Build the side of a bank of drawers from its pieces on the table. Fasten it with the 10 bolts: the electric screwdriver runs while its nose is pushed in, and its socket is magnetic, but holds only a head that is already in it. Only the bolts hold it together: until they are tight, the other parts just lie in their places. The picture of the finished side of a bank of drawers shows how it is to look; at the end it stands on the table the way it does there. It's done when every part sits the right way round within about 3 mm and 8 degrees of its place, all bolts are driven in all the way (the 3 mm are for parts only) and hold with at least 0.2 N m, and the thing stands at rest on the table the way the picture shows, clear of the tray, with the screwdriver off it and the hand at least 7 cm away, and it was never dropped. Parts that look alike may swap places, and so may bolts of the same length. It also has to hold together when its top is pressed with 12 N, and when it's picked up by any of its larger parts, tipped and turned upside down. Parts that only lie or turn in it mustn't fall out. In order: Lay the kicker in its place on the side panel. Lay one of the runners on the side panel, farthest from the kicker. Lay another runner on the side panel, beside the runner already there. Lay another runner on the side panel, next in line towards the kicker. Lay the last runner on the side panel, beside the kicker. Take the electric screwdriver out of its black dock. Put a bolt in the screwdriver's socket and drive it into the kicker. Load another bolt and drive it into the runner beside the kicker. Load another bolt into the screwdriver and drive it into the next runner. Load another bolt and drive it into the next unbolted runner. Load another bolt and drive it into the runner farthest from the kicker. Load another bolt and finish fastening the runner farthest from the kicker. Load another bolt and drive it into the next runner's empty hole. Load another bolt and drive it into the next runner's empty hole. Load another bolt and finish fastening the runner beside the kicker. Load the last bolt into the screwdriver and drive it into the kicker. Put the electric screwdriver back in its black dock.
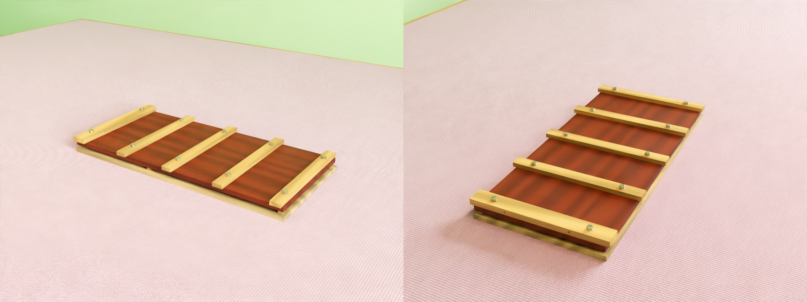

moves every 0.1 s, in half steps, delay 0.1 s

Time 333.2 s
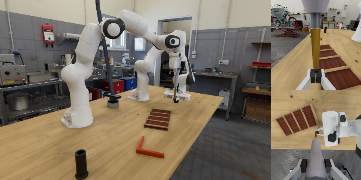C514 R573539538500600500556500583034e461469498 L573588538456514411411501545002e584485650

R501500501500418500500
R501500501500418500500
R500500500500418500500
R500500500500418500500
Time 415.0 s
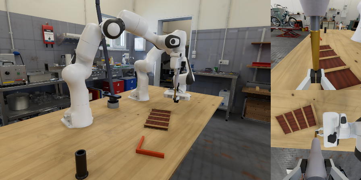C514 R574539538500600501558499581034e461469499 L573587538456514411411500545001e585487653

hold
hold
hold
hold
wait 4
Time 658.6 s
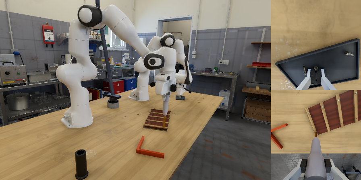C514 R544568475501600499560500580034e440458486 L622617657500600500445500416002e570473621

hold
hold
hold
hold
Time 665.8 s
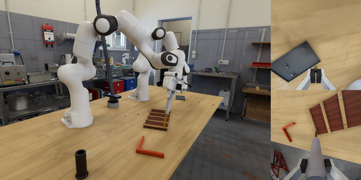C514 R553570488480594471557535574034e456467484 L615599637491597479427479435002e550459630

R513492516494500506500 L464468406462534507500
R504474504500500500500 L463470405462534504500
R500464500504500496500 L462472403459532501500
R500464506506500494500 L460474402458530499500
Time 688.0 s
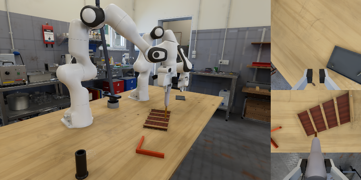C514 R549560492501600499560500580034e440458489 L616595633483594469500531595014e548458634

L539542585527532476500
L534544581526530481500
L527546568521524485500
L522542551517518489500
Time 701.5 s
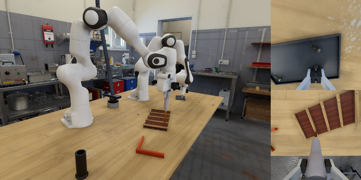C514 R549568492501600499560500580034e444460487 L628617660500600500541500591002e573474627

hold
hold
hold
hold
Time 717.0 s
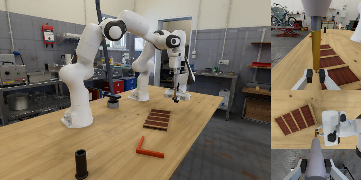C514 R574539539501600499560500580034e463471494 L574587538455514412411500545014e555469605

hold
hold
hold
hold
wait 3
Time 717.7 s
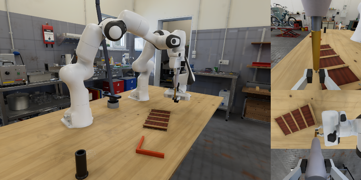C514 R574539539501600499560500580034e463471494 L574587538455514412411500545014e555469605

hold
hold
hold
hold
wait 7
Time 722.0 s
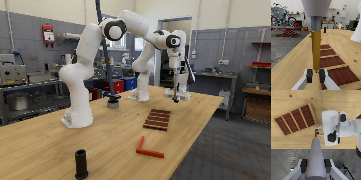C514 R574539539501600499560500580034e463471494 L574587538455514412411500545014e555469605

hold
hold
hold
hold
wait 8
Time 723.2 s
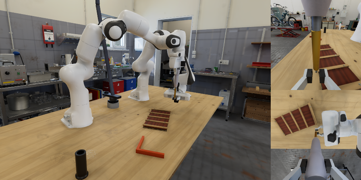C514 R574539539501600499560500580034e463471494 L574587538455514412411500545014e555469605

hold
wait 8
L501500501
R499498499 L503500506
R497500494 L507500513
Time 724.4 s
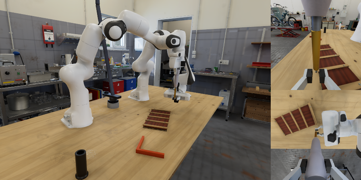C514 R574539539501600499560500580034e463471494 L574587538455514412411500545014e555469605

R490502484 L510498524500500494500
R482504473 L515494536499502487500
R471508459 L521492547497504477500
R461514446 L523492558496508467500
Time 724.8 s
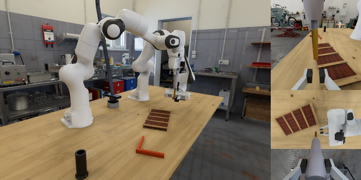C514 R572540535501600499560500580034e460469493 L576586543455516412411504546014e555468608

R454520430 L523492567496512456500
R450524423 L525492571496514445500
R451526424 L525492577497518436500
R456530434 L523494578495522432497
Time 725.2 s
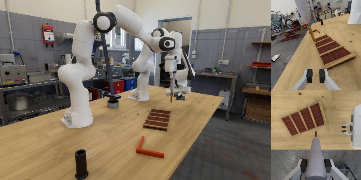C514 R562544522502600499560500580034e450462491 L581585557456527414421533551014e552463616

R464538449 L525496579495526432507
R475544466 L525498579497530433500
R486544483 L525500579499532434500
R494542494 L525502579498536435500
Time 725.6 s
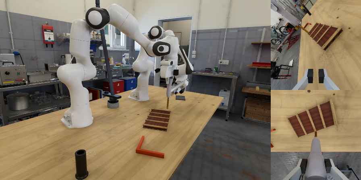C514 R555552510501600499560500580034e443459491 L586584574459545421457567560011e546458626

R499530499 L526504578499538436500
R497518500 L530506577501540438500
R500506500 L533510577502544442500
L534514578503546443503
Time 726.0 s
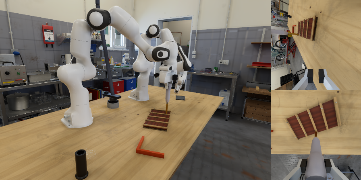C514 R554559509501600499560500580034e446460490 L592584591464562431510577563011e540455634

R500498500 L534514578502550445500
L532514578503552446495
L527518580506554449500
L526520578508554453500
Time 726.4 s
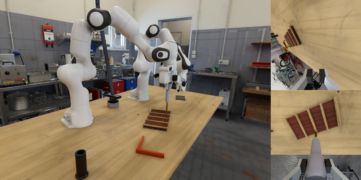C514 R554560510501600499560500580034e446460490 L599587607470577443561561550014e539455638

L522522579509556455500
L517522581510558456500
L517524581510560459500
L519526579512562463493
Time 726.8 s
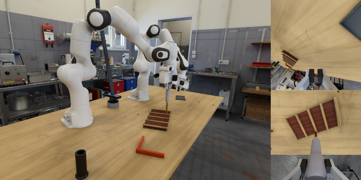C514 R554560509501600499560500580034e446460490 L603591625478588459593532519007e539455640

L519528579515564466500
L520528578516564468500
L522530577517566472500
L523532572519566473500
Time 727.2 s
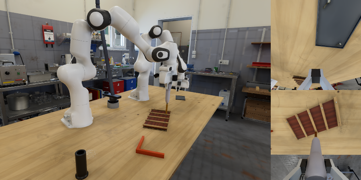C514 R554560509501600499560500580034e446460490 L607597641486596475596507474000e544456639

L522536568519562476500
L518538564519558482500e555524474
L514538554517548486500
L512534544514538489500
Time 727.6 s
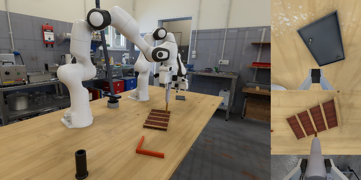C514 R554560509501600499560500580034e446460490 L611603654494599490578498437000e553460635

L508530531511526492500
L505526520507518496500
L503520509
L500514503501502499500
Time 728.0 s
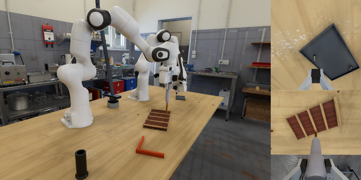C514 R554560509501600499560500580034e446460490 L614610663500600499558500418000e562465634

hold
hold
hold
hold
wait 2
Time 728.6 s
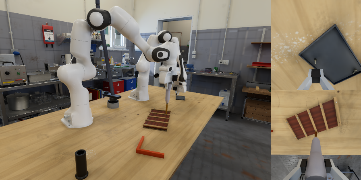C514 R554560509501600499560500580034e446460490 L614612664500600500557500418000e564466634

hold
L500502500
hold
L500500500
hold
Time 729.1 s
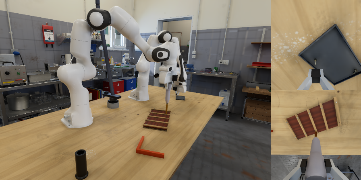C514 R554560509501600499560500580034e446460490 L614612664500600500557500418000e564466634

hold
hold
hold
hold
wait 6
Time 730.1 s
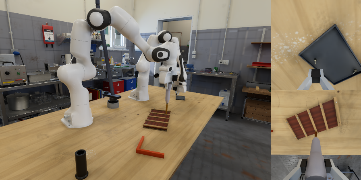C514 R554560509501600499560500580034e446460490 L614612663500600500557500418000e564466634

hold
hold
hold
hold
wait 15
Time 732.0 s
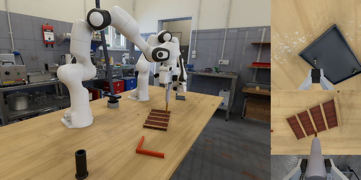C514 R554560509501600499560500580034e446460490 L614612663500600500557500418000e564466634

hold
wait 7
R500502500 L501502501
R500508500 L506506506
R499514501 L507510510
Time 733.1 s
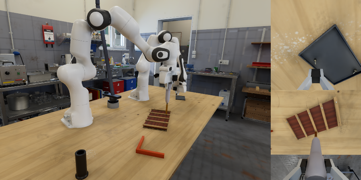C514 R554560509501600499560500580034e446460490 L614612664500600500557500418000e564466634

R499516501 L508510511
R500514500 L506508509
R500510500 L501506504
R500508500 L501506501
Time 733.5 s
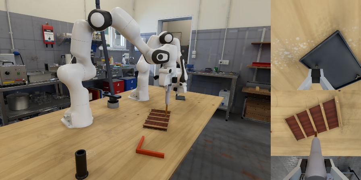C514 R554563510501600499560500580034e447461489 L615614666500600500557500418000e567468635

R500508500
R500510500 L500504500
R500508500 L500504500
L504504501
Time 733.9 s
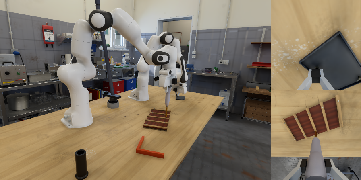C514 R554566510501600499560500580034e448462489 L615615666500600500557500418000e568469635

L513502499
L518502499
R500500500 L518502499
L517502500
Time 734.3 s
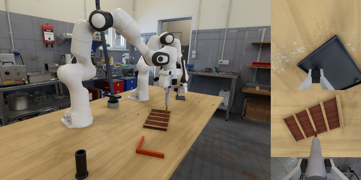C514 R554566510501600499560500580034e449462489 L618615666500600500557500418000e569470635

hold
L501496501
L497488500
L494484497500500500514
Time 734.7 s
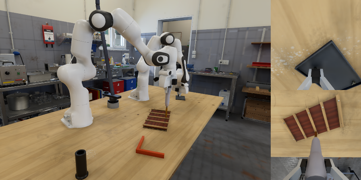C514 R554566510501600499560500580034e449462489 L620615666500600500557500418000e569470634

L487484493500500500508
L486488494
hold
hold
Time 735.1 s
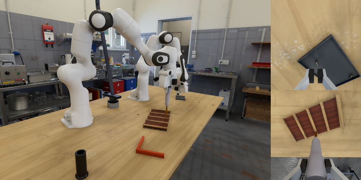C514 R554566510501600499560500580034e449462489 L618612665500600500557500418006e566467634

hold
hold
hold
hold
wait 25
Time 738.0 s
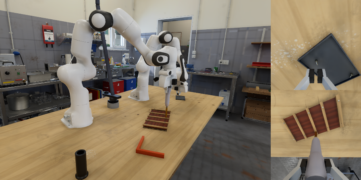C514 R554566510501600499560500580034e449462489 L618612665500600500557500418006e565467634

hold
hold
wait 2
R499502501 L499502499500496500500
R497506500 L500508497500484500500
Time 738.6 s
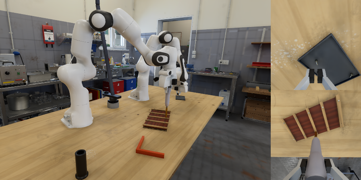C514 R554566510501600499560500580034e449462489 L618612665500600500557500418006e565467634

R497512500 L501514496500476500500e516512485
R497516500 L503516497500474500500
R499514499 L503514497500480500500
R500512500 L501512499
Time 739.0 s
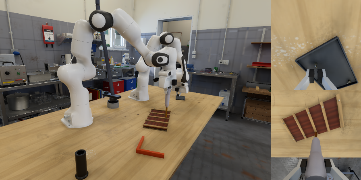C514 R553567510502600498560500580034e449462489 L618615664500600500570500429006e568469632

L501510499
L500508500
R497512500
L500504500
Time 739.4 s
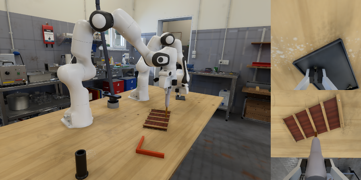C514 R554567510501600499560500580034e449462488 L618617664500600500571500430006e570471632

R497512500 L500504500500500500494
L500502500
hold
R499512501
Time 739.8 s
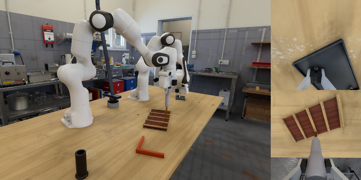C514 R554567510501600498560500580034e449462488 L618617664500600500572500430002e571471632

hold
hold
R499512499503500500500
hold
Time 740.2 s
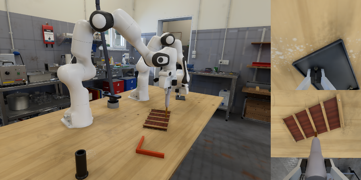C514 R554567510501600498560501580034e449462488 L618617664500600500571500430002e571471632

hold
hold
R497512500
hold
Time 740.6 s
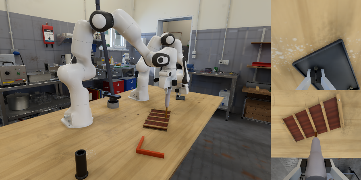C514 R554568510501600499560500580034e450462488 L618617664500600500571500430002e571471632

hold
hold
hold
hold
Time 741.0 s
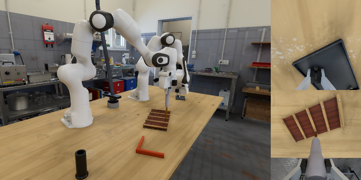C514 R554568509501600499560500580034e449462488 L618617664500600500571500430002e571471632

hold
hold
R499510501
hold
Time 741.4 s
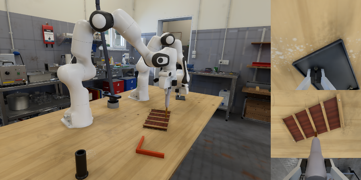C514 R554568509501600499560500580034e449462488 L618617664500600500571500430002e571471632

hold
R497512500
hold
hold
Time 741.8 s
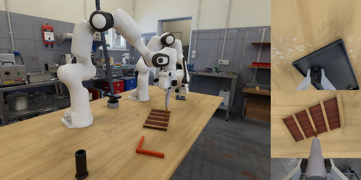C514 R554568510501600499560500580034e450462488 L618617664500600500571500430002e571471632

R499510501
hold
R497512503
hold
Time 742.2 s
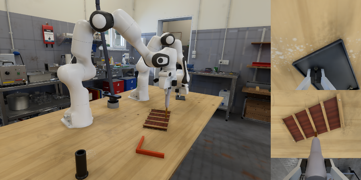C514 R554568510501600499560500580034e450462488 L618617664500600500571500430002e571471632

R499510501
R499512501
hold
hold
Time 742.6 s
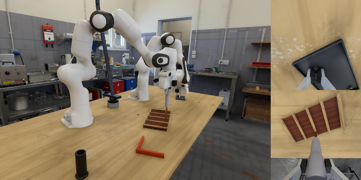C514 R554568510501600498560500580034e450462488 L618617664500600500571500430002e571471632

hold
hold
hold
hold
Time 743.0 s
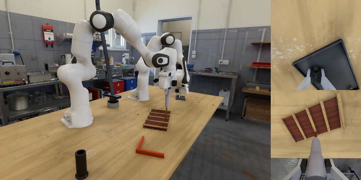C514 R554568510501600498560500580034e450462488 L618617664500600500571500430002e571471632

hold
hold
hold
hold
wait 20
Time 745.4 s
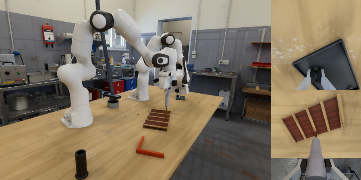C514 R554568510501600498560500580034e450462488 L618617664500600500571500430002e571471632

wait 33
R499506501 L500496500
R500500503 L499490501
R508498511496500504500 L499480499500498500500
R518500524490500510500 L496472493499494501500
